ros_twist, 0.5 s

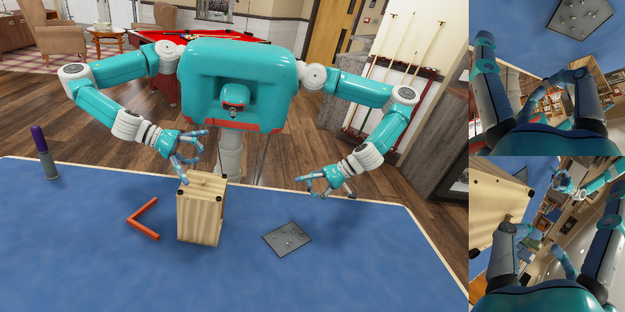R 435 -64 278, -1 94 -33, 29 32 90, 24, tips 0 -19 111, 96 0 109, 0 18 111, -96 0 109. L 336 299 134, 0 -65 -76, 94 26 -22, 11, tips 0 13 111, 88 0 115, 0 -12 111, -88 0 114. Base. Camera 1038 39 695, -83 -1 -55, -9 99 11

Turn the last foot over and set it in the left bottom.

right_twist: {linear: {x: -0.002, y: 0.157, z: 0.006}, angular: {x: 0.60, y: -0.05, z: 0.02}}
right_gripper: {position: 0.024}
right_thumb: {thumb_x: 0.000, thumb_y: 0.000, thumb_z: 0.000}
right_index: {index_x: 0.000, index_y: 0.000, index_z: 0.000}
right_middle: {middle_x: 0.000, middle_y: 0.000, middle_z: 0.000}
right_ring: {ring_x: 0.000, ring_y: 0.000, ring_z: 0.000}
left_twist: {linear: {x: 0.074, y: -0.189, z: 0.111}, angular: {x: -0.66, y: -0.06, z: -0.05}}
left_gripper: {position: 0.000}
left_thumb: {thumb_x: 0.000, thumb_y: 0.000, thumb_z: 0.000}
left_index: {index_x: 0.000, index_y: 0.000, index_z: 0.000}
left_middle: {middle_x: 0.000, middle_y: 0.000, middle_z: 0.000}
left_ring: {ring_x: 0.000, ring_y: 0.000, ring_z: 0.000}
cmd_vel: {linear: {x: 0.000, y: 0.000}, angular: {z: 0.000}}
